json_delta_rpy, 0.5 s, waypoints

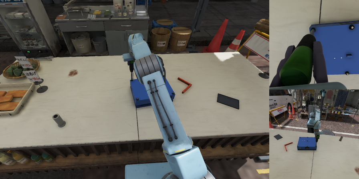R 794 144 253, 31 8 -95, 26 -97 0, 30. Base. Camera 20 180 778, 69 -4 -72, -6 -100 0

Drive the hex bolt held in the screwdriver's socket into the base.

{"arm": {"position": {"x": 0.2, "y": 0.3, "z": -8.0}, "grip": 0.00}, "base": {"forward": 0.0, "left": -0.3, "turn_left": 0.0}}
